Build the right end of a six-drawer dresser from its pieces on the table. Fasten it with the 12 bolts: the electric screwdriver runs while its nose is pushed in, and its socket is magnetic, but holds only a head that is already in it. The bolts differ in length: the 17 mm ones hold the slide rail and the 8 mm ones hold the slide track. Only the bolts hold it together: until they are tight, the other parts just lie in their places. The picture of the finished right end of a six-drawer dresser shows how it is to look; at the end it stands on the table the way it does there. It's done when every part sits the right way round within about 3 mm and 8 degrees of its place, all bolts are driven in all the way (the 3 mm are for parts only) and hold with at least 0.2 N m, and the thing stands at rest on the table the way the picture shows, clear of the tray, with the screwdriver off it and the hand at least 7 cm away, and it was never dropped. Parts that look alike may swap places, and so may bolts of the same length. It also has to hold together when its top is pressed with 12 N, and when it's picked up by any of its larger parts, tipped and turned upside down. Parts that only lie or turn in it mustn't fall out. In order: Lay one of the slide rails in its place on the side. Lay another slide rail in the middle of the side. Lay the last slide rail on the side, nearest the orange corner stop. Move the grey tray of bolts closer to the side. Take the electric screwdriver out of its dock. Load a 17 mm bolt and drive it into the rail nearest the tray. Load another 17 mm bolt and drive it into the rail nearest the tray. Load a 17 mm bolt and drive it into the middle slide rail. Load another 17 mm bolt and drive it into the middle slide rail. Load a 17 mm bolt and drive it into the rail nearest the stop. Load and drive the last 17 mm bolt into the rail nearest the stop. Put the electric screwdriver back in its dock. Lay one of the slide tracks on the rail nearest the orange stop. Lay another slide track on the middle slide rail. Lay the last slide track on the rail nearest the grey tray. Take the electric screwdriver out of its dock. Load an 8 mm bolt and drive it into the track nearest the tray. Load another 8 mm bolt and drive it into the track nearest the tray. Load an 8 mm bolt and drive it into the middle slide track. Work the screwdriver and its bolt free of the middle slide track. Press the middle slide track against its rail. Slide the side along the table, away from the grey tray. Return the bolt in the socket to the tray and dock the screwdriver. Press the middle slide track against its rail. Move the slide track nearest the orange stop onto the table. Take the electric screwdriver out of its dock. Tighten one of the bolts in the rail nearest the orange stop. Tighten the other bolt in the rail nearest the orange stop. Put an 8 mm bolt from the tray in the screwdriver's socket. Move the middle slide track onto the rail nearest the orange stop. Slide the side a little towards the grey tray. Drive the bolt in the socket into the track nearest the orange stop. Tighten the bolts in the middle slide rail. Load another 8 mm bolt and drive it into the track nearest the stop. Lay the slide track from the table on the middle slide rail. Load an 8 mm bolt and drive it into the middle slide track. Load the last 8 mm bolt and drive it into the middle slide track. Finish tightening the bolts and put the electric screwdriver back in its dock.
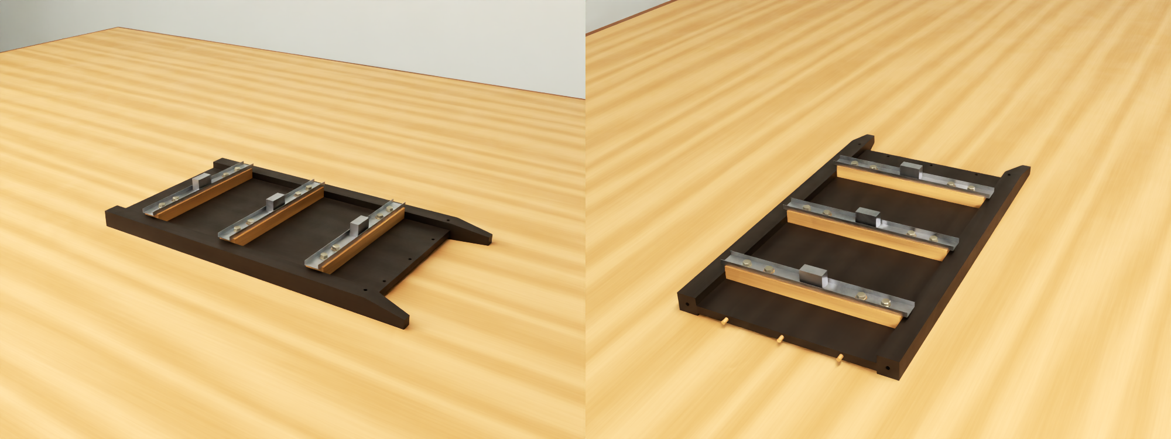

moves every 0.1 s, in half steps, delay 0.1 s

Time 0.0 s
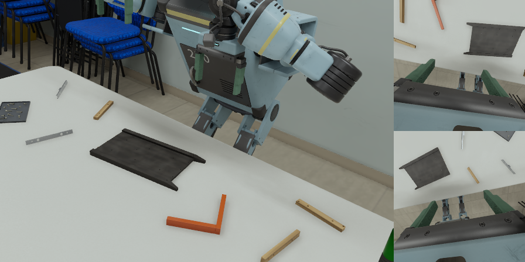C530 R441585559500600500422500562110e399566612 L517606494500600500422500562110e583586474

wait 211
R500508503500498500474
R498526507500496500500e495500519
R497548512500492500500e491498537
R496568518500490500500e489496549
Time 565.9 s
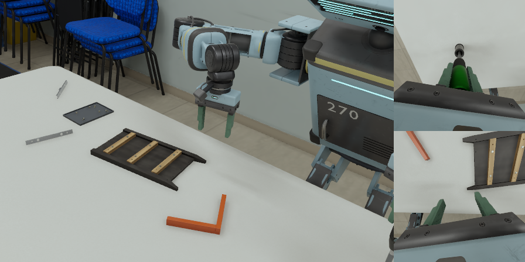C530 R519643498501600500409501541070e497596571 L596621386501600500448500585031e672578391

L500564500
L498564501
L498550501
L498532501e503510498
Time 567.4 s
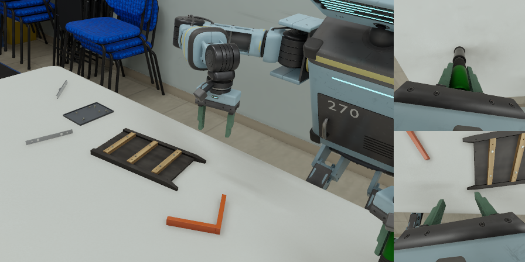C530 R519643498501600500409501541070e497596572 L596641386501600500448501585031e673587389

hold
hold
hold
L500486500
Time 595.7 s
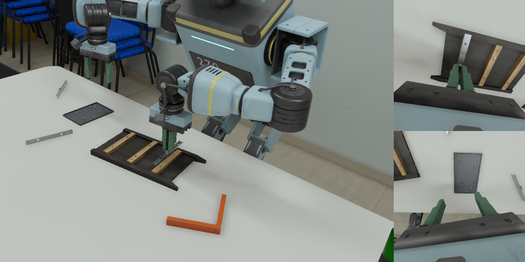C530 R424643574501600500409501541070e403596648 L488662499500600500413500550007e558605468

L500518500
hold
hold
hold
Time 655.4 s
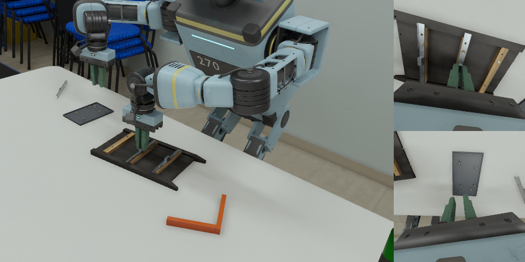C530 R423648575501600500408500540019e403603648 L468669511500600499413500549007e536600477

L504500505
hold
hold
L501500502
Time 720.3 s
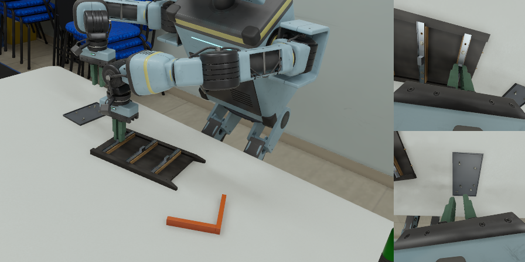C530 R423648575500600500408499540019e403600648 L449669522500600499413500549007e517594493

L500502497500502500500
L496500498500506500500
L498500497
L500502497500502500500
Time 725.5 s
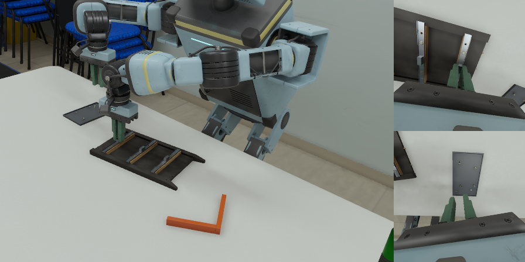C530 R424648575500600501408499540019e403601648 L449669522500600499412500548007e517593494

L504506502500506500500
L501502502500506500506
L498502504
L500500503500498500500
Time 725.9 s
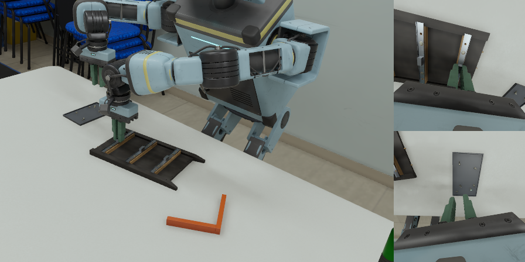C530 R423648574500600501408499540019e403601648 L449669522500600499414500551007e517594494

L501500502500494500500
L500500503
L497500505
L498500504501502502500
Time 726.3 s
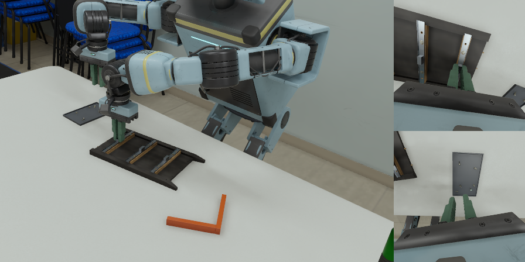C530 R423648574500600500408499540019e403601648 L449669522500600498412501548007e517594494

L503500500501506502500
L502500499
L498500501
L497500500
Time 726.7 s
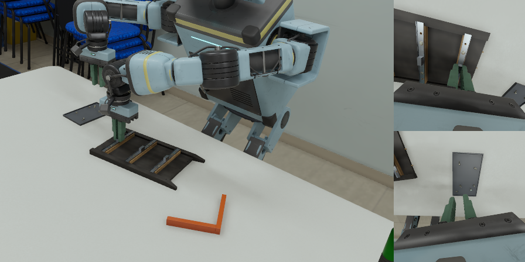C530 R423648575500600500408499540019e403601648 L449669523499600499414500551007e517594493

L499500498500498500500
hold
hold
hold
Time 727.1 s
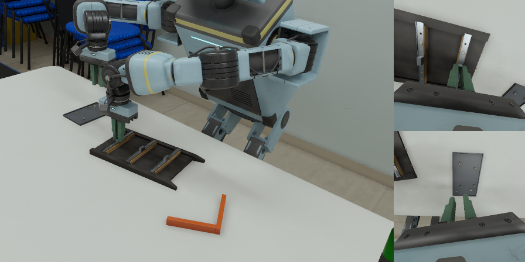C530 R423648575500600500408499540019e403601648 L449669522500600499413500550007e517594494

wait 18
L500500500500500500515
hold
L499500498
hold
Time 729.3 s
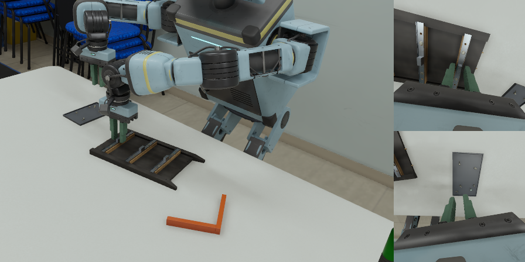C530 R423648575500600500408499540019e403601648 L449669522500600499413500550022e517594494

hold
hold
L500492503
L500474503
L500456500
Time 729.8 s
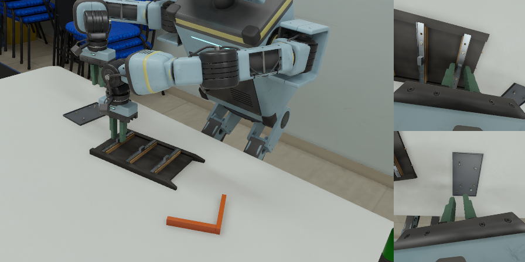C530 R423648575500600500408499540019e403601648 L448668522500600499413500550022e517594494

L502452499
L502462499
L499480498
L499494498
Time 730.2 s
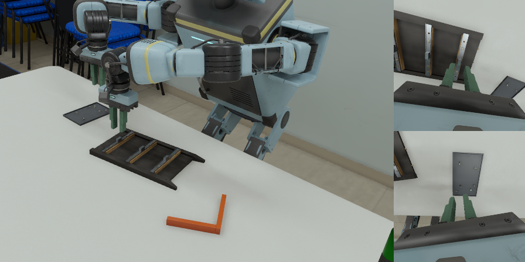C530 R423648575500600500408499540019e403601648 L449659522500600499413500550022e518589493

hold
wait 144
L498508494
L496518485
L493530482e497512502
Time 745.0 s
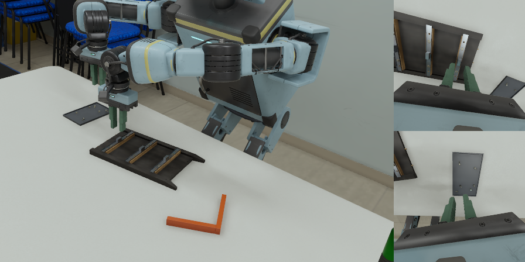C530 R423648575500600500408499540019e403601648 L448660522500600499413500550022e518589493

L493534482
L493532488
L495526491
L496518495
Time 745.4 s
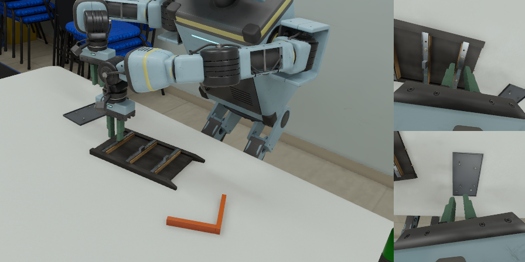C530 R423648575500600500408500540019e403600648 L447666518500600499413500550022e517593493

L498516497
L499512498
hold
hold
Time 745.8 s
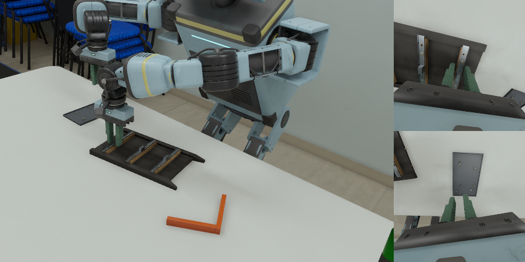C530 R423648575500600500408499540019e403600648 L446670517500600499413500550022e517595494

hold
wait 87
L499504498
hold
L502504499
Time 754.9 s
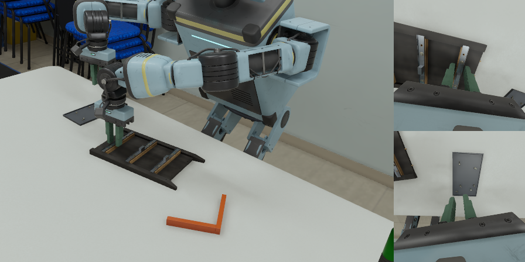C530 R423648575500600500408499540019e403600648 L446670517500600499413500550022e517596494

hold
hold
L502500499
hold
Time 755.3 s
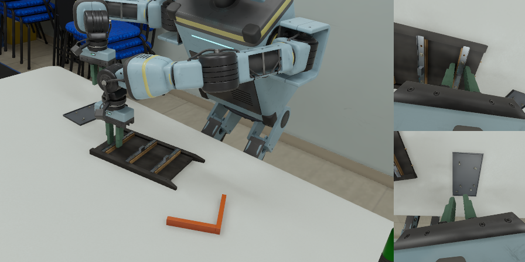C530 R423648575500600500408499540019e403600648 L446671517500600499413500550022e517596494

L502500499
hold
hold
L502498499
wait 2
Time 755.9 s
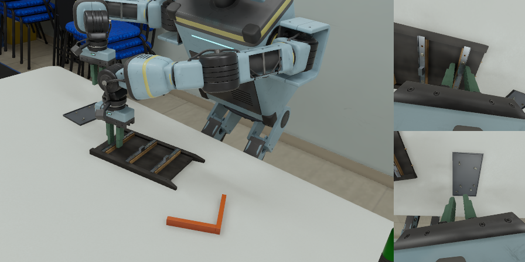C530 R423648575500600500408499540019e403600648 L447671517500600499413500550022e517596493

hold
hold
L501500502
hold
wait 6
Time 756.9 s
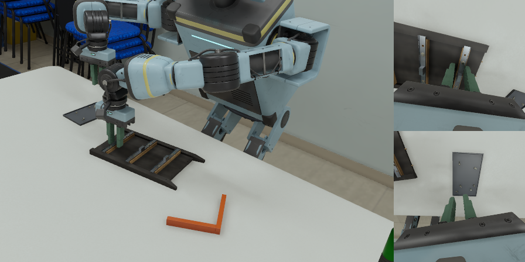C530 R423648575500600500408499540019e403600648 L447670517500600499413500550022e518596493

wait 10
L498500501
hold
L497500502
L496498501
L498496501
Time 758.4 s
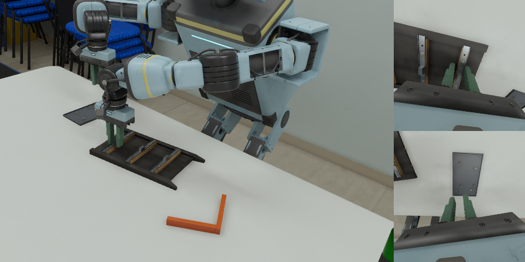C530 R423648575500600500408499540019e403600648 L447670517500600499413500550022e517596493

hold
hold
hold
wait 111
L500494500
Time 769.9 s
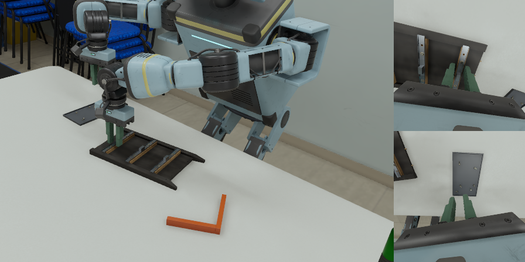C530 R423648575500600500408499540019e403600648 L447670517500600499413500550022e517595494

L500482500
L502468499
L502458499
L499456498
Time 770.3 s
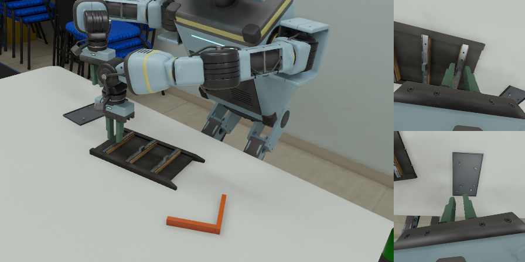C530 R423648575500600500408499540019e403600648 L447665517500600499413500550022e518594493

L496462498
L497476500
L498490501
hold
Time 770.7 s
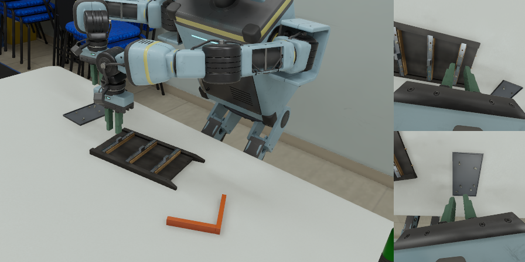C530 R423648575500600500408499540019e403600648 L446658517500600499413500550022e518590493

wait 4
B500501500
B500503500
B500506500
B500508500
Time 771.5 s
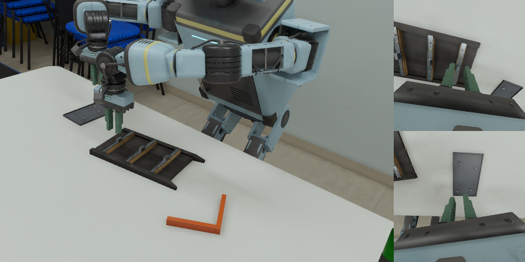C530 R424648574500600500408500540019e403600648 L446658517500600499413500550022e518590493

B500511500
B500514500
B499516500
B499518500
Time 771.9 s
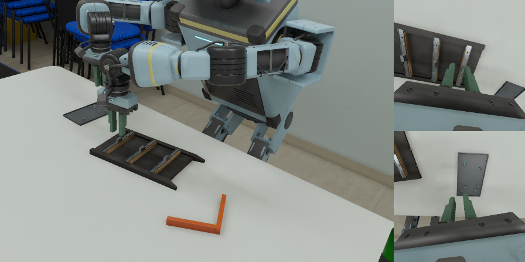C530 R427648571500600500408500540019e407600645 L450658514500600499413500550022e522590490

B500521500
B500524500
L500500497 B500526500
B499528500
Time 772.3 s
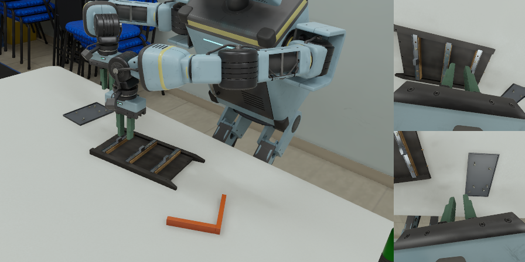C530 R434648566500600500408500540019e414600639 L457658509500600499413500550022e529590484

B499529500
B499531500
B500533500
B500535500
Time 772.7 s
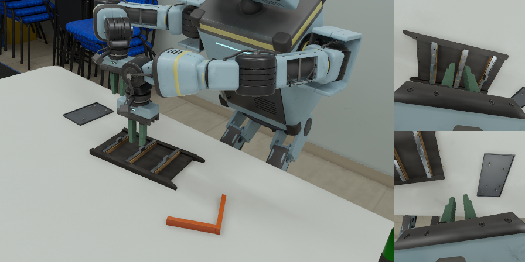C530 R444648558500600500408500540019e423600632 L467658501500600499413500550022e539590477

B500536500
B499537500
B499538500
B499538500
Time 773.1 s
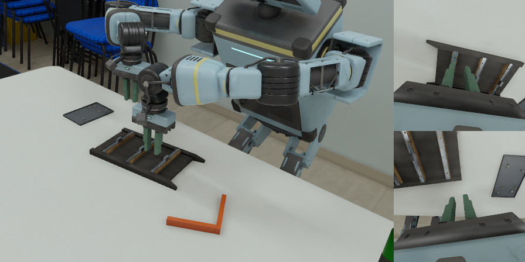C530 R456648548500600500408500540019e435600622 L479658491500600499413500550022e551590467

B499539500
B500540500
B500541500
B499541500
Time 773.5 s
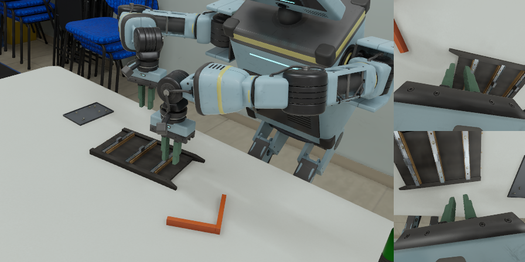C530 R469648538500600500408499540019e449600611 L492658481500600499413500550022e564590456

B499541499
B499540499
B499539500
B500539501
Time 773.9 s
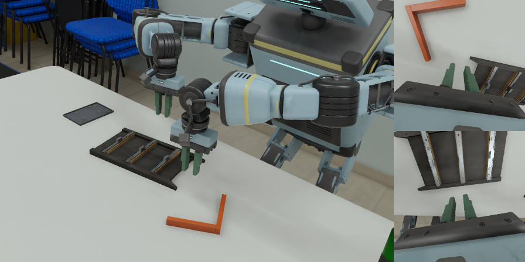C530 R483648527500600500408499540019e462600601 L506658470500600499413500550022e577590445

B500539500
B499537500
B499536500
B499535500
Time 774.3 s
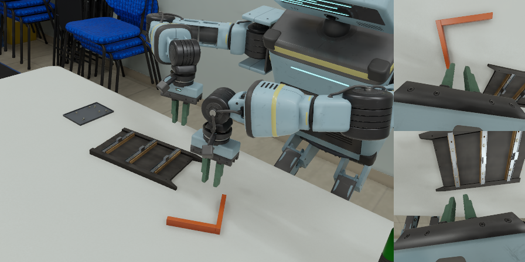C530 R496648516500600501408499540019e475600590 L519658459500600499413500550022e591590435

B500533500
B500531500
B500530500
B499528500
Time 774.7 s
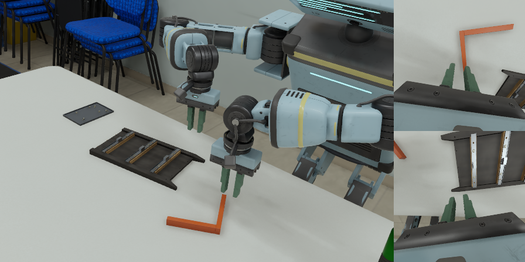C530 R507648507500600501408499540019e486600581 L530658450500600499413500550022e602590426

B499526500
B499524500
B500522500
B500520500
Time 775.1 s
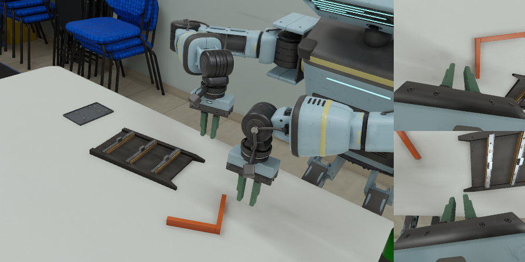C530 R516648500500600500408499540019e496600574 L539658443500600499413500550022e611590419

B500517500
B500514500
B500512500
B500509499
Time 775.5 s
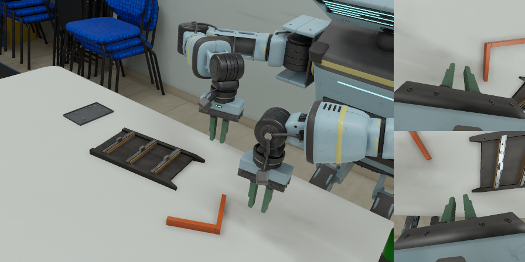C530 R522648495500600501408499540019e501600569 L545658438500600499413500550022e617590414

B500507500
hold
hold
hold
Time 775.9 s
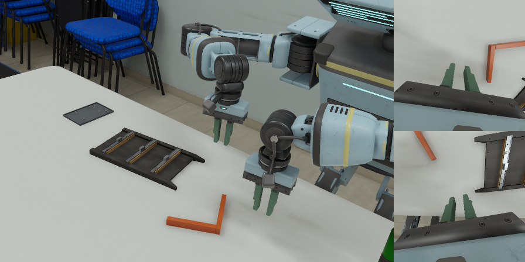C530 R525648493500600501408499540019e504600567 L547658436500600499413500550022e619590412

hold
hold
hold
hold
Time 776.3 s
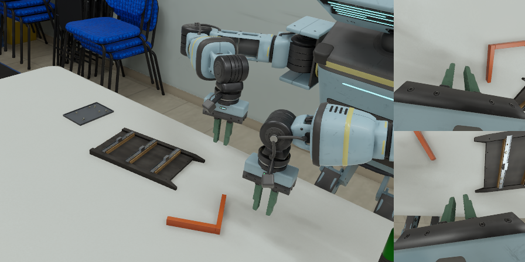C530 R524648494500600500408499540019e504600567 L547658436500600499413500550022e619590412

hold
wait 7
L503494498500502500540
L510478487500506500540
L523460474500512500538
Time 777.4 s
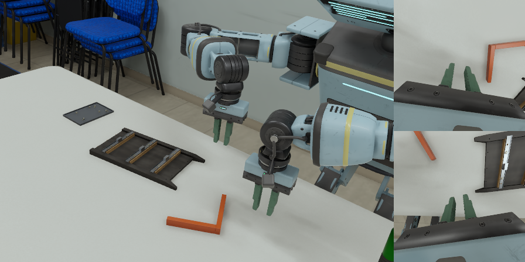C530 R524648494500600500408499540019e504600567 L547658436500600499414500550032e619590412

L540442463500520500500
L551430454500524500500
L554426449502524499500e560456460
L553426448502526499500
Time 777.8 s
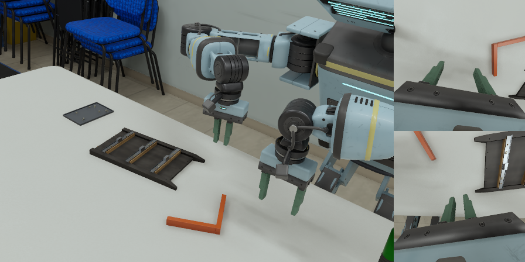C530 R524648494500600500408500540019e504600567 L555646429499600499421500561070e628583404

L551422449500526497500
L551420452500526497500
L552424453500526500500
L554432449500524500500e559470478
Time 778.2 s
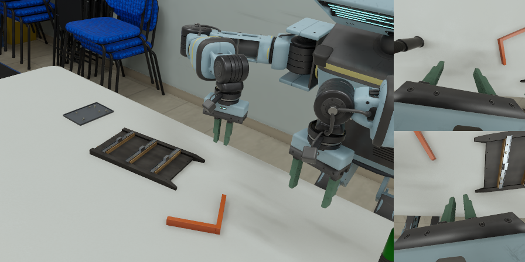C530 R524648494500600500408499540019e504601567 L566630418500600500434500575070e640575397

L561442439502520499500
L566456432502514499500
L571474428500508497500
L571486428499504498500e572498478
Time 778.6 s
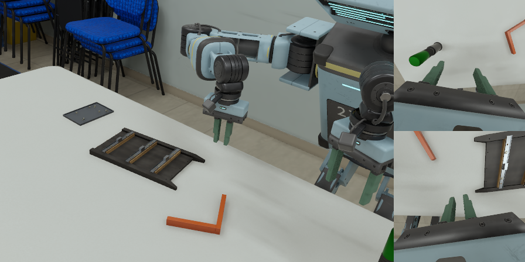C530 R524648494500600500408500540019e504600567 L579617405499600500446499584070e655571392

L569500430
L564508436
L550508447
L531500462
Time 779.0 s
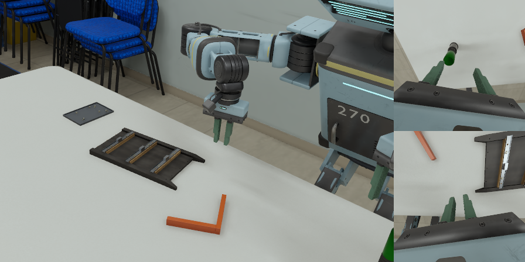C530 R524648494500600500408500540019e504600567 L594616390500600500448500585070e670573388

L515500483
hold
hold
hold
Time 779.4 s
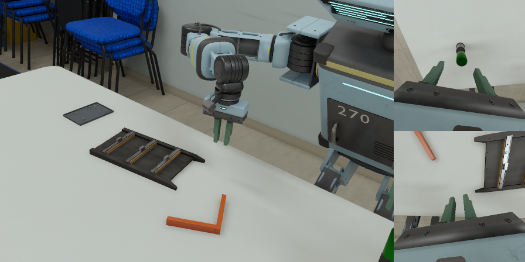C530 R524648494500600500408499540019e504600567 L598616385500600500448500585070e674574387

hold
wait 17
L497506500500500500486
L490520500
L487542500e490512497
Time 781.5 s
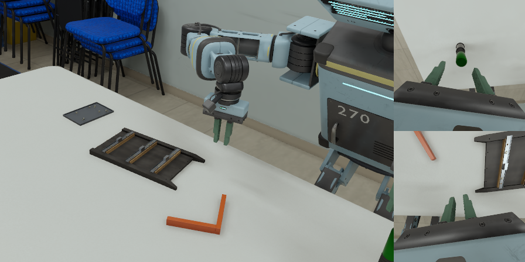C530 R524648494500600500408499540019e504600567 L598617385500600500448500585058e674574387

L493566501
L498576501
L500574500
L500562500
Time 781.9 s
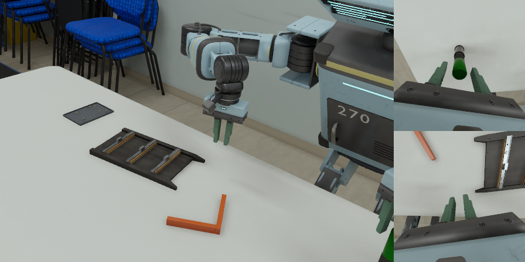C530 R524648494500600500408499540019e504600567 L596631386500600500448500585056e673579385

L500552500e502518496
Re500502500 L500536500500500500460
L500520500500500500460
L500510500500500500460
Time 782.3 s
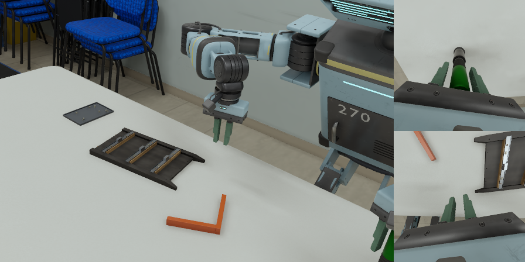C530 R524648494500600501408500540019e504599567 L596641386500600500448500585042e673584385

L499496498498500501465
Le501490502
hold
hold
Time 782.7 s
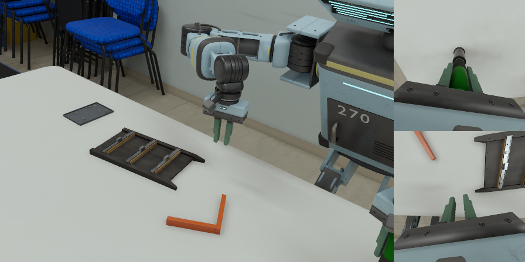C530 R524648494500600500408499540019e504600567 L596642386500600500448500585031e673585384

hold
hold
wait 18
L497484500
L497464500
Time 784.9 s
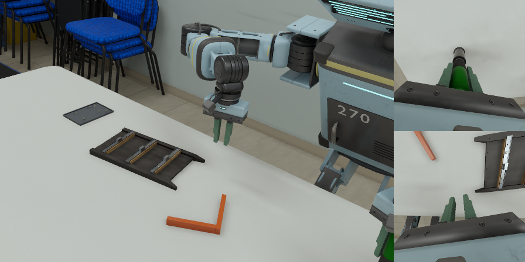C530 R524648494500600500408499540019e504600567 L596641385500600500448500585031e673584385

L497442500
L497430500
L497414500
L500402500e494454512
